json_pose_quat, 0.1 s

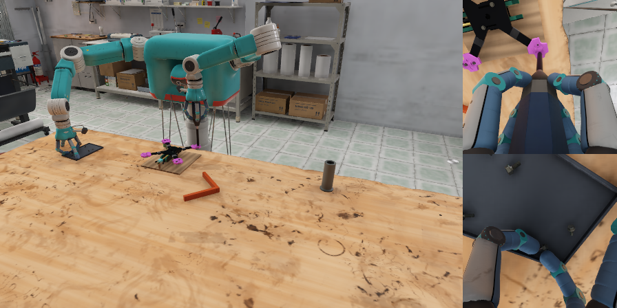R 515 -360 2, 1 4 -100, 91 -41 0, 7, tips 0 -10 111, 96 0 109, 0 10 111, -96 0 109. L 325 178 181, 0 1 -100, -84 -54 0, 27, tips 0 20 122, 21 0 122, 0 -20 122, -20 0 122. Base. Camera 1450 790 635, -83 -34 -44, -38 93 0
{"right": {"position": [0.515, -0.360, 0.002], "rotation": [0.011, -0.841, -0.541, -0.016], "gripper": 0.007, "thumb": [0.000, -0.010, 0.111], "index": [0.096, 0.000, 0.109], "middle": [0.000, 0.010, 0.111], "ring": [-0.096, 0.000, 0.109]}, "left": {"position": [0.325, 0.178, 0.181], "rotation": [0.003, -0.878, 0.479, 0.001], "gripper": 0.027, "thumb": [0.000, 0.020, 0.122], "index": [0.021, 0.000, 0.122], "middle": [0.000, -0.020, 0.122], "ring": [-0.020, 0.000, 0.122]}, "base": [0.000, 0.000, 0.000]}

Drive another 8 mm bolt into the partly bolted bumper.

{"right": {"position": [0.514, -0.360, 0.000], "rotation": [0.013, -0.841, -0.541, -0.015], "gripper": 0.000, "thumb": [0.000, -0.005, 0.111], "middle": [0.000, 0.005, 0.111]}, "left": {"position": [0.325, 0.178, 0.177], "gripper": 0.012, "thumb": [0.000, -0.005, 0.106], "index": [-0.015, 0.002, 0.095], "middle": [-0.001, 0.016, 0.096], "ring": [0.015, 0.002, 0.097]}}
